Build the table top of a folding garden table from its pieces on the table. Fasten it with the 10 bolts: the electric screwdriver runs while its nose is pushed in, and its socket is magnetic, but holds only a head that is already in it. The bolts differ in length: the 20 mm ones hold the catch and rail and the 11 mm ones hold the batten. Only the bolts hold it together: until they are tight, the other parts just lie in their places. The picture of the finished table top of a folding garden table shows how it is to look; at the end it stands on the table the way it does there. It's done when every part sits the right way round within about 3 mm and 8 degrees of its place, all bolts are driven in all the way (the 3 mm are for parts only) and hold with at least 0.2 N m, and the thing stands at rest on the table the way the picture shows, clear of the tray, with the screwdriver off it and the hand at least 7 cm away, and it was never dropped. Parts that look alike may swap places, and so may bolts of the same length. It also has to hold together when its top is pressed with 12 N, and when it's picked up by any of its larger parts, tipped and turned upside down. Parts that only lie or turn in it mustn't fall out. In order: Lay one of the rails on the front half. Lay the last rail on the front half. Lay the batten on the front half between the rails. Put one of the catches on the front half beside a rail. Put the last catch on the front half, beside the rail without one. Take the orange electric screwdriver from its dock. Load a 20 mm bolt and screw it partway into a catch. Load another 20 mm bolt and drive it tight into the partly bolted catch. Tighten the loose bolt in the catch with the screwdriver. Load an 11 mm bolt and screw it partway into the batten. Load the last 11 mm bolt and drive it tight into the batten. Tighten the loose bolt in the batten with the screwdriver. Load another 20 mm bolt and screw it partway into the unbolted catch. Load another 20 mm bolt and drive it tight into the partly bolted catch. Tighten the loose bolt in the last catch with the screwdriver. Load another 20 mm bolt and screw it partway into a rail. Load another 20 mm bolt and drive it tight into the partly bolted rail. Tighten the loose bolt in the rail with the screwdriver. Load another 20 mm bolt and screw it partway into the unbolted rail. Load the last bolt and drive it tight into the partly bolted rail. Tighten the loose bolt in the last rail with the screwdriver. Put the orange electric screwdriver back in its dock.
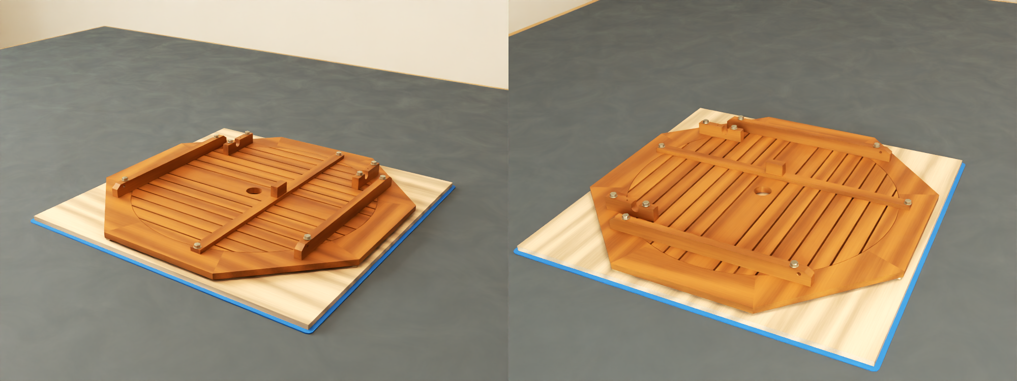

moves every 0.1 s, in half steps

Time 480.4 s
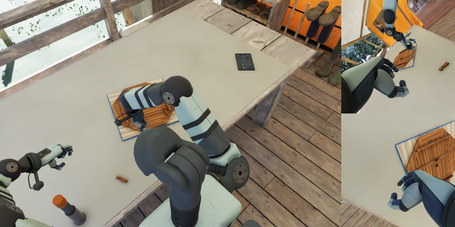C551 R461723400553567449467572560014t514521590i514558592m505537562r492534556e496631377 L394699359525595518452528417016t514481591i514441591m505464562r492466555e404630285

R487498472485468510500
R487500472487468510500
R487500472486468512500
R487498472486468512500
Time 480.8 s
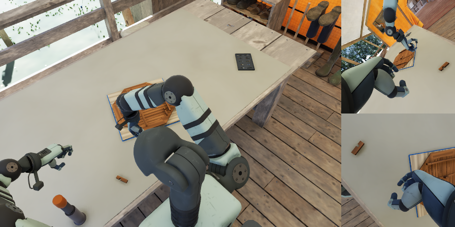C551 R457723394560567455448575542014t514521590i514558592m505537562r492534556e497631377 L394699359525595518452528417016t514481591i514441591m505464562r492466555e404630285

R487498474488468513500
R487500474488468515500
R487500474488468515500
R487498472488470515500
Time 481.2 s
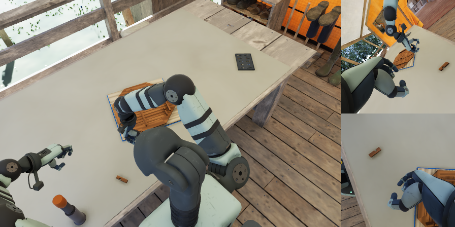C551 R454723389563569464433571520014t514521590i514558592m505537562r492534556e498630378 L394699359525595518452528417016t514481591i514441591m505464562r492466555e404630285

R487498474488470515500
R487500476490468517500
R487500476490468517500
R487500474490468517500
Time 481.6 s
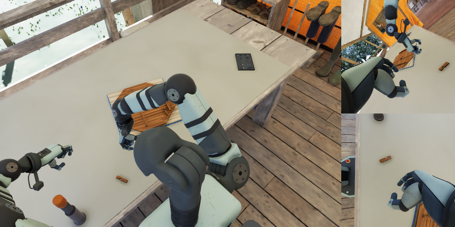C551 R451723384562573472424565500014t514521590i514558592m505537562r492534556e498631378 L394699359525595518452528417016t514481591i514441591m505464562r492466555e404630285

R487502476492468517500
R487504478491470519500
R487506478491470519500
R485506478493468519500
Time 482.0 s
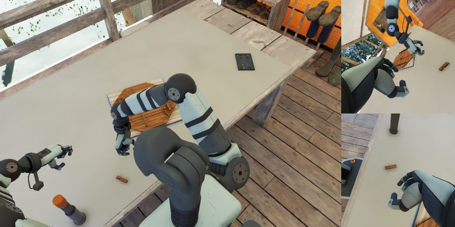C551 R447724379557581483418552475014t514521590i514558592m505537562r492534556e498631379 L394699359525595518452528417016t514481591i514441591m505464562r492466555e404630285

R485506476495468520500
R485506476495470520500
R485508478493470521500
R487510478493470521500
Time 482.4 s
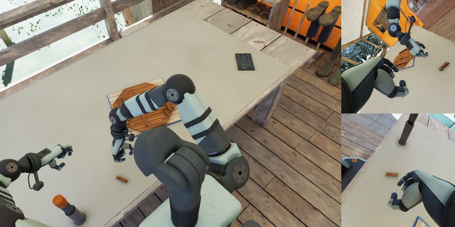C551 R443726375549587491420540456014t514521590i514558592m505537562r492534556e497632380 L394699359525595518452528417016t514481591i514441591m505464562r492466555e404630285

R486512480495472522500
R484514480497472522500
R482514480497470524500
R482516480497470524500
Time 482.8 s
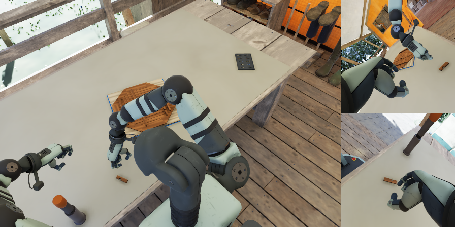C551 R439729370533594498427524436014t514521590i514558592m505537562r492534556e496634381 L394699359525595518452528417016t514481591i514441591m505464562r492466555e404630285

R484518482497472524500
R484516482497472524500
R484516480497472524500
R482516480497472524500
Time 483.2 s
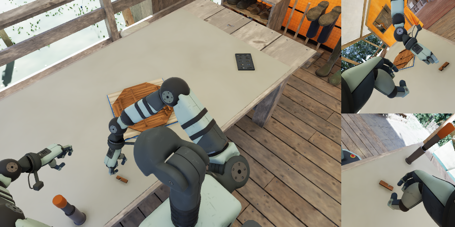C551 R434733366516599501440511421014t514521590i514558592m505537562r492534556e494638382 L394699359525595518452528417016t514481591i514441591m505464562r492466555e404630285

R484520482497472522500
R486526484497476520500
R490532487498484516500
R495534493499490508500
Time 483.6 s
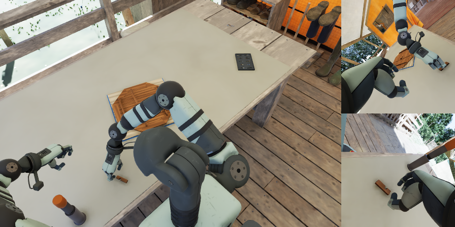C551 R430739363502600501454502411014t514521590i514558592m505537562r492534556e490643383 L394699359525595518452528417016t514481591i514441591m505464562r492466555e404630285

R500532498499496504500
R502528498
R504518499
hold
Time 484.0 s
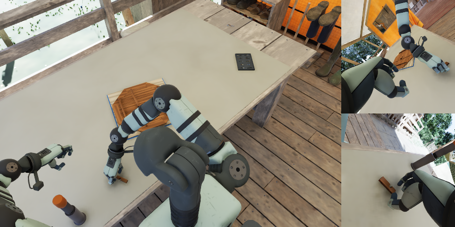C551 R429745362500600501456501410014t514521590i514558592m505537562r492534556e488647384 L394699359525595518452528417016t514481591i514441591m505464562r492466555e404630285

hold
hold
hold
R502500500
hold
hold
hold
R502498498
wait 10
R502502500
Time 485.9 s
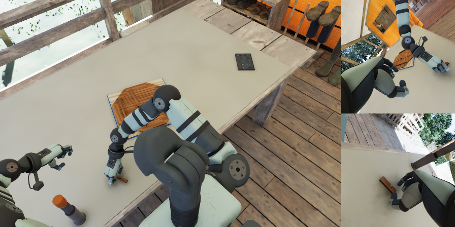C551 R430746362500600501455501411014t514521590i514558592m505537562r492534556e488647384 L394699359525595518452528417016t514481591i514441591m505464562r492466555e404630285

R502508500
R502514500
R504516501
R504514501
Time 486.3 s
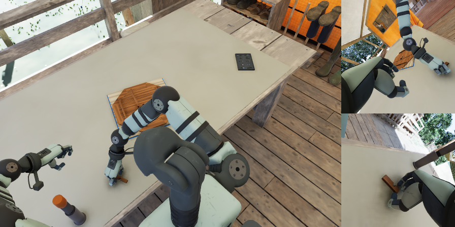C551 R430749362500600501455501411014t514521590i514558592m505537562r492534556e487649384 L394699359525595518452528417016t514481591i514441591m505464562r492466555e404630285

hold
R502502500500500500500
hold
hold
Ri499501501
R504502501
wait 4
Rt500503500i500497501
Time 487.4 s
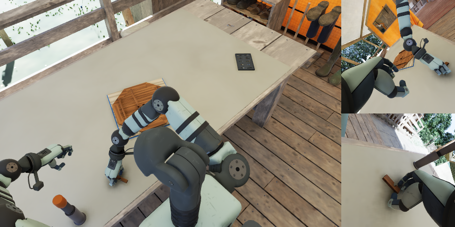C551 R430749362500600500456500410013t514521590i514557591m505537562r492534556e487650385 L394699359525595518452528417016t514481591i514441591m505464562r492466555e404630285

Rt501504501i501496501
hold
Rt500503500i500495500
Ri500495501
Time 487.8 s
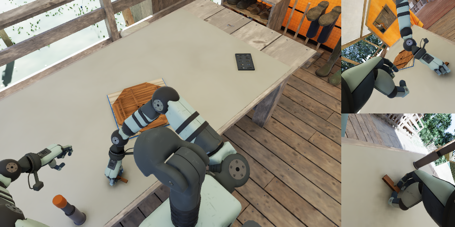C551 R430749362500600500456500410008t515525591i515553591m505537562r492534556e487650385 L394699359525595518452528417016t514481591i514441591m505464562r492466555e404630285

Rt500502500
Rt500502500i500496501
Rt500501500i500495500
Rt500500499i500499499
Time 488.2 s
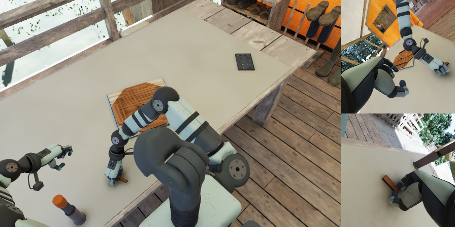C551 R430749362500600500456500410004t514526591i515549592m505537562r492534556e487650385 L394699359525595518452529417016t514481591i514441591m505464562r492466555e404630285

Rt501503498i501497498m500500499r500500498
Rt501506497i501496497m500500497
Rt501505498r500500497
R502498500t501506498i501494498m500500497
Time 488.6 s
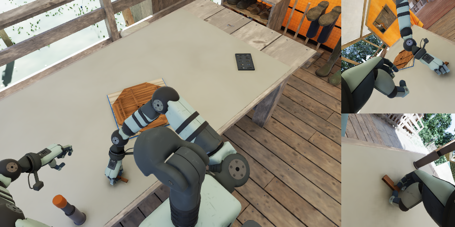C551 R430749362500600500455500410003t515527590i516549590m505537560r492534554e487650385 L394699359525595518452528417016t514481591i514441591m505464562r492466555e404630285

R502494500m500500497r500500498
R502486500r500500498
R502476500m500500497r500500498
R502474500r500500498
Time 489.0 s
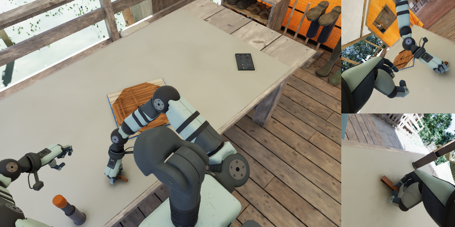C551 R430746363500600501455501411003t515527590i516548591m505537556r492534551e487648384 L394699359525595518452528417016t514481591i514441591m505464562r492466555e404630285

R502480498m500500498r500500498
R502488498m500500498r500501498
Rr500501498
Rm500501498r500501498
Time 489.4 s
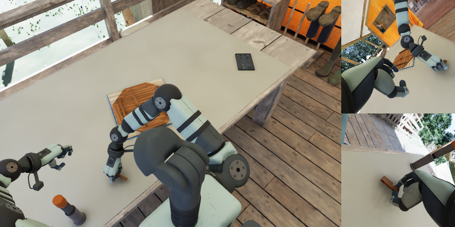C551 R430744363500600501455501410003t515527590i516548591m505537554r492535549e488646384 L394698359525595518452528417016t514481591i514441591m505464562r492466555e404630285

hold
Rr500501499
hold
hold
R502498500
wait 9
Ri501494497
hold
hold
hold
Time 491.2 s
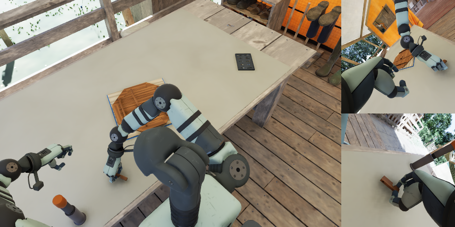C551 R430744363500600500455500410004t515527590i516548591m505538552r492536547e488646384 L394699359525595518452528417016t514481591i514441591m505464562r492466555e404630285

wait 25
Lt500500501i500499502
Lt501504506i499494508
Lt500514513i498483513
Lt502524512i499478511
Lt499524506i500479504
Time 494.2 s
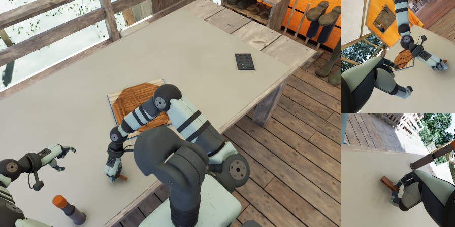C551 R430744363500600500455500410004t515527590i516548591m505538552r492536547e488646384 L394699359525595518452528417038t515494603i512423605m505464562r492466555e404630285

Rt501505498 Li501488499
Lt498506499
Lt499503499
hold
hold
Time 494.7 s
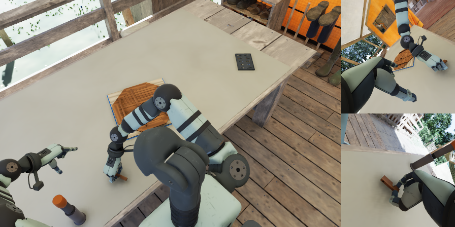C551 R430744363500600500455500410004t515527590i516548591m505538552r492536547e488646384 L394699359525595518452528417059t513510603i513414605m505464562r492466555e404630285

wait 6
Ri501494496
hold
hold
hold
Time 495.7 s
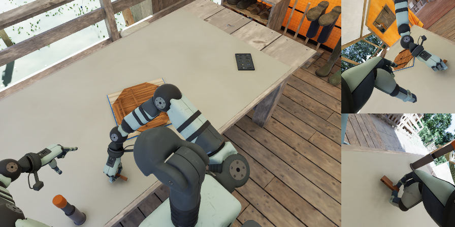C551 R430744363500600500455500410004t515527590i516548591m505538552r492536547e488646384 L394699359525595518452528417059t513510603i513414605m505464562r492466555e404630285

hold
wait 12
Lt500493502i500502501
R502490498 L502498502500498500500t500490502i500505501
R502478498 L501498504498494498500t500487501i500508501
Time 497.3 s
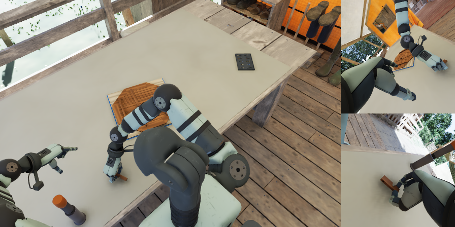C551 R430744363500600500455500410004t515527590i516548591m505538552r492536547e489646384 L394699359525595518452528417056t513507604i513414605m505464562r492466555e404630285

R497462506500504500500 L499498506494490497500t500488500i500510500
R488452515500508500500 L497498510493486495500t500490500i500510500
R474452533500518500500 L496498516491480493500t500491500i500510500
R459458549500526502500 L493500521489476493500t500490500i500510500
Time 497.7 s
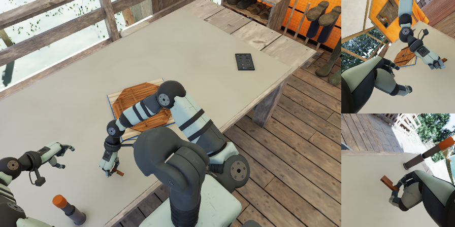C551 R426734366500600501449501414004t515527590i516548591m505538552r492536547e491642384 L393699361527595516463526411033t513492605i513428606m505464562r492466555e405630286

R450462558499532504500 L491500525489474493500t500489500i500511500
R448464558499534506500 L491498525489474491500t500491500i500511500
R455466553498532512500 L493496523487472490500t500493500i500505500
R464468544500530518500 L493496521487472490500t500498500i500505500
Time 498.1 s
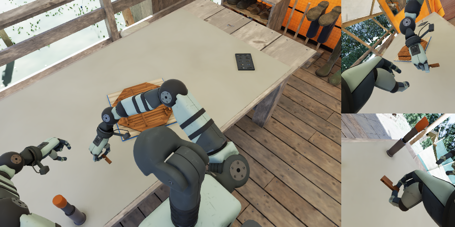C551 R415727378496600500430497428004t515527590i516548591m505538552r492536547e493643386 L391699367531594513483519403016t513481605i513440606m505464562r492466555e407629288

R473472537501528524500 L495496522489474491500
R478476533501526526500 L495498522489474493500t500495499i501508499m500500499
R480480528500524528500e523506523 L493498521487474492500t500490497i501511497m500500497r500500498
R481480524500522530500 L491498523487472490500t499499500i499500500m500500501r500500501
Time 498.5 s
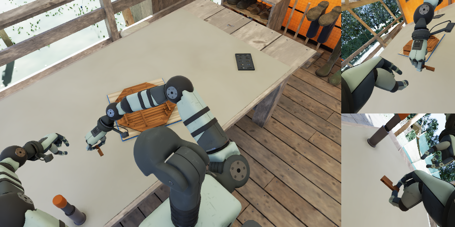C551 R409722385480598502420485442004t515527590i516548591m505538552r492536547e498643390 L389698371534593511501511401011t513478604i514445605m505464561r492466555e408629291

R483484522502522531500 L491500523489472491500r500500501
R483486520502520531500 L491500521489474491500m500500502
R486486518502520531500 L493498521487474490500i500498500
R488488519502520531500 L491498523487474492500
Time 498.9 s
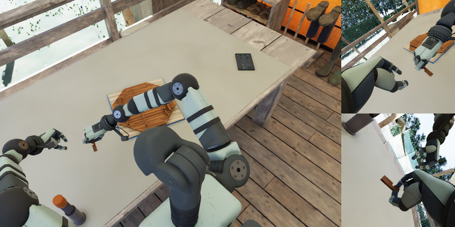C551 R404718391457590509417465456004t515527590i516548591m505538552r492536547e502644394 L387698377540591509524499403012t512478605i513444605m505464562r492466556e410629294

R488488519502518531500 L491498523489474493500
R488488517502518531500 L493498523489472491500
R488490515502518533500 L493498521487472490500
R488492515502518533500 L491498519487474490500
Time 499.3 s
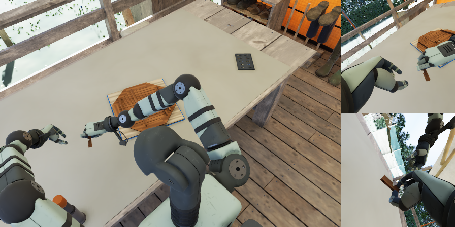C551 R400715395439577518422447467004t515527590i516548591m505538552r492536547e504649397 L385698382545589509543488410012t512478605i513444605m505464562r492466556e411630298

R488492517502520531500 L491500521489474491500
R486490516502520531500 L491500521489474493500
R486488514502518533500 L491500521487472492500
R486488514504518533500 L493498521487472490500
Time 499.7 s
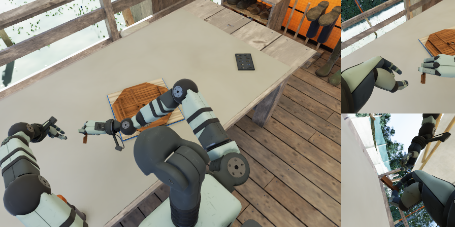C551 R397713399428564527431432475004t515527590i516548591m505538552r492536547e502658400 L383698386548587510556478420012t512478605i513444605m505464562r492466556e412633303

R486490514504518533500 L493498521489474491500
R486490514502518531500 L493500521489474491500
R488492513502518529500 L497506520489476493500
R491492511501516524500 L504514519489478493500
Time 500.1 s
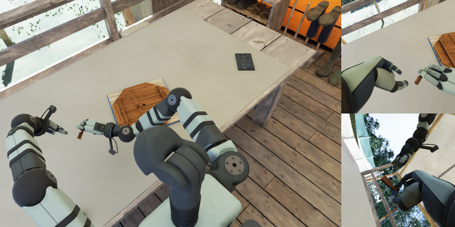C551 R393711403419543540447417483004t515527590i516548591m505538552r492536547e497670400 L381699392553584513570466437012t512478605i513444605m505464562r492466556e413636308

R493494507502510518500 L510520515493484495500
R498496504502506512500 L513524510496492498500
R500498500501504506500 L518524504
L520524501500498500500
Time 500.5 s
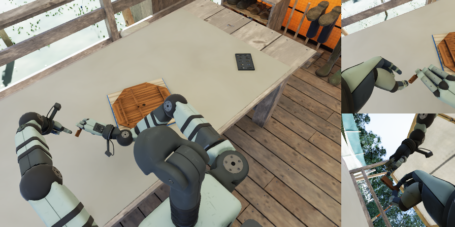C551 R392710405418535545454412485004t515527590i516548591m505538552r492536547e494675399 L383703395554583514573461444012t512478605i513444605m505464562r492466556e414639311

L518518500
L514514500
hold
L502502498
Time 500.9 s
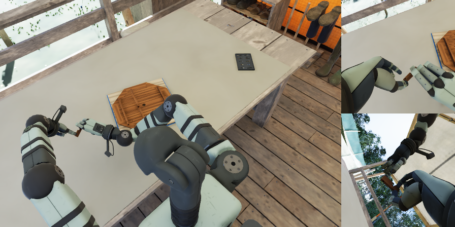C551 R392710405418535545455412485004t515527590i516548591m505538552r492536547e494675399 L386707395554583514574461445012t512478605i513444605m505464562r492466556e415639312

Rt500506498
hold
L502498498
hold
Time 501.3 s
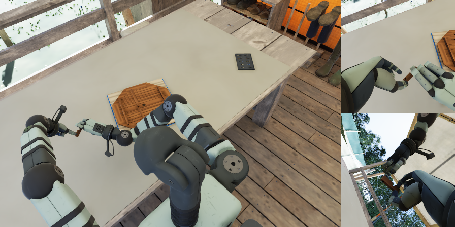C551 R392710405418535545454412485003t515527590i516548591m505538552r492536547e494675399 L386708395554583514574461445012t512478605i513444605m505464562r492466556e415639312

Ri500494497
hold
hold
hold
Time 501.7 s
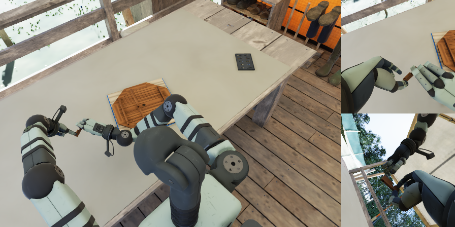C551 R392710405418535545454412485003t515527590i515548591m505538552r492536547e494675399 L386708395554583514574461445012t512478605i513444605m505464562r492466556e415639312

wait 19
L502500498500502502500
L504504499499502504500
L508510499501502504500
L510514499501502504500
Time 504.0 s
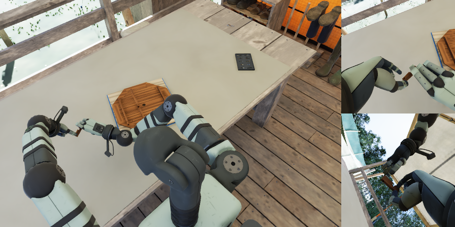C551 R392710405418535545454412485003t515527590i515548591m505538552r492536547e494675399 L386708395553584513574462444012t512478605i513444605m505464562r492466556e415638313

L510514501499502504500
L510514501500502502500
hold
L504502499
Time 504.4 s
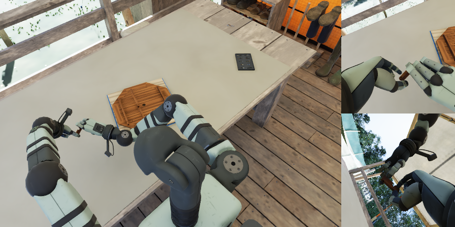C551 R392710405418535545454412485003t515527590i515548591m505538552r492536547e494675399 L388712396552585513574464443012t512478605i513444605m505464562r492466556e416639314

hold
hold
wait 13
Rt499506497
hold
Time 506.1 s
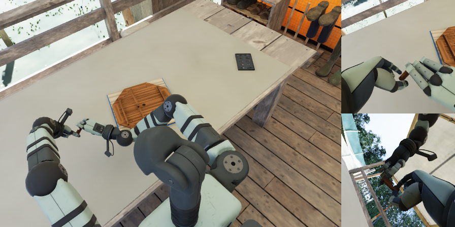C551 R392710405418535545454412485003t515527590i515548591m505538552r492536547e494675399 L388712396552585513574464443012t512478605i513444605m505464562r492466556e416639314

hold
Ri501494497
Rt501506498
hold
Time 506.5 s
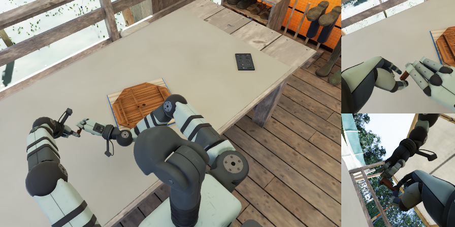C551 R392710405418535545454412485004t514527590i515548591m505538552r492536547e494675399 L388712396552585513574464443012t512478605i513444605m505464562r492466556e416639314

hold
hold
hold
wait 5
Lt501497500i500501500
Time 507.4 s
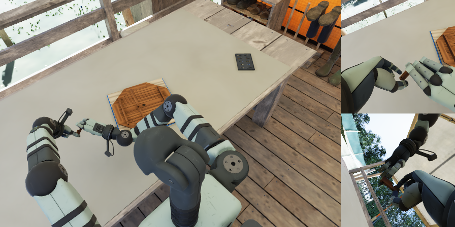C551 R392710405418535545454412485003t514527590i515548591m505538552r492536547e494675399 L388712396552585513574464443012t512478605i513444605m505464562r492466556e416639314

Lt500494500i500504500
hold
Lt500495500i500504500
Lt500495500i500504500
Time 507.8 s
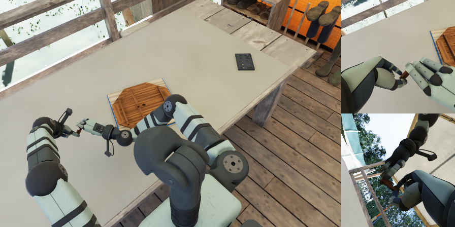C551 R392710405418535545454412485003t514527590i515548591m505538552r492536547e494675399 L388712396552585513574464443004t512472605i513447605m505464562r492466556e416639314

Lt500495500i500504500
Lt500495500i500505500
Lt500495500i501505500
Lt500498499i500502499
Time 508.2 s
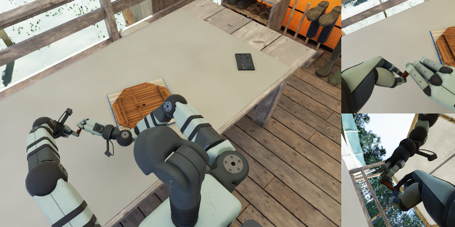C551 R392710405418535545454412485003t514527590i515548591m505538552r492536547e494675399 L388712396552585513574464443000t513468605i513451606m505464562r492466556e416639314

Lt501494498i501506498m500500498r500500499
Lt501492497i501507497m500500497r500500497
Lt501491497i501507498
Lm500500497
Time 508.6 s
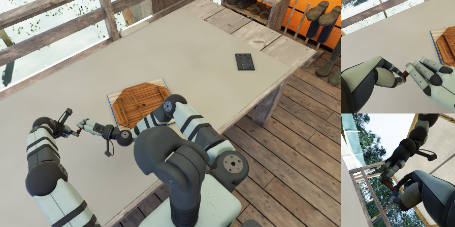C551 R392710405418535545454412485003t514527590i515548591m505538552r492536547e494675399 L388712396552585513574464443000t513468605i513452605m505464560r492466553e416639314

Lr500500498
Lm500500497r500500498
Lr500500498
Lm500500497r500500498
Lr500499498
hold
Lt500493498m500499499r500499499
